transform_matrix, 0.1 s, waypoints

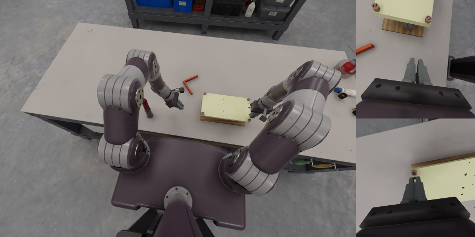R 427 -368 145, -2 2 -100, 0 100 2, 5. L 433 59 113, -1 -56 -83, -100 0 1, 9. Base. Camera 1 8 930, 39 6 -92, 16 -99 0
right matrix: -1.000 -0.003 -0.015 0.427 -0.003 1.000 0.022 -0.368 0.015 0.022 -1.000 0.145; gripper: 0.005
left matrix: 0.001 -1.000 -0.007 0.433 -0.830 0.003 -0.558 0.059 0.558 0.006 -0.830 0.113; gripper: 0.009
base: 0.000 0.000 0.000

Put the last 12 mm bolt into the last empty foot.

right matrix: -1.000 -0.003 -0.010 0.427 -0.003 1.000 0.009 -0.371 0.010 0.009 -1.000 0.132; gripper: 0.000
left matrix: 0.013 -1.000 -0.005 0.434 -0.832 -0.008 -0.555 0.060 0.555 0.012 -0.832 0.113; gripper: 0.010
